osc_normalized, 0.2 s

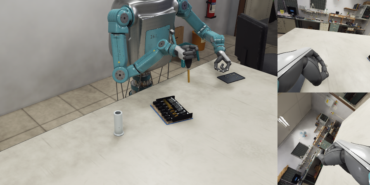R 532 -97 301, 81 56 17, 58 -80 -14, 0, tips 36 63 103, 19 34 72, 6 33 71. L 474 177 87, 7 -73 -68, -97 -20 11, 0, tips 18 -41 105, 19 -54 107, 6 -45 63. Base. Camera 1350 -1232 823, -65 58 -48, 67 75 0

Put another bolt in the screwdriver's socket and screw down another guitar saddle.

[0.058, 0.185, 0.060, 0.113, 0.026, 0.057, 1.00, 0.000, 0.000, 0.000, 0.000, 0.000, 0.000, 0.000, 0.000, 0.000, 0.042, -0.164, 0.027, -0.219, -0.022, -0.009, 1.00, 0.000, 0.000, 0.000, 0.000, 0.000, 0.000, 0.000, 0.000, 0.000, 0.000, 0.000, 0.000]
